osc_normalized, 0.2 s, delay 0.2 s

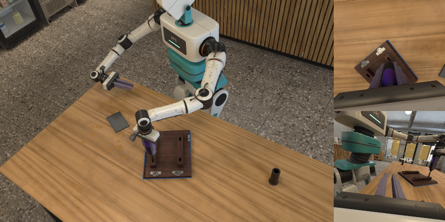R 400 -162 142, -50 86 -7, 87 50 1, 17. L 582 324 143, 0 0 -100, 37 -93 0, 31. Base. Camera 974 1223 1479, -34 -59 -74, -80 59 -10

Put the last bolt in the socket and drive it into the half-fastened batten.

[0.000, 0.000, 0.000, 0.000, 0.000, 0.000, 0.74, 0.000, 0.000, -0.003, 0.000, 0.000, 0.000, 0.63, 0.000, 0.000, 0.000]
